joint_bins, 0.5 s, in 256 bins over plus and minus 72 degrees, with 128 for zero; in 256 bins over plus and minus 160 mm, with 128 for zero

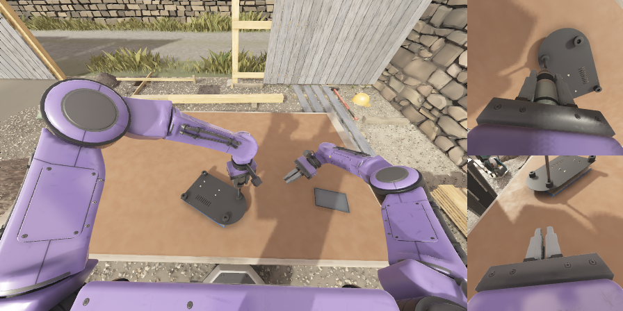R joints 83 34 45 46 29 -105 80, 520 -242 82, -36 77 -53, 90 43 0, 10. L joints 124 0 46 95 -34 -60 103, 450 -17 175, 0 0 -100, -34 94 0, 34. Torso joints 777. Base. Camera 126 2 729, 64 1 -77, 2 -100 0

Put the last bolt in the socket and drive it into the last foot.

128 128 128 129 128 128 128 27 128 128 128 128 128 128 128 27 128 128 128 128
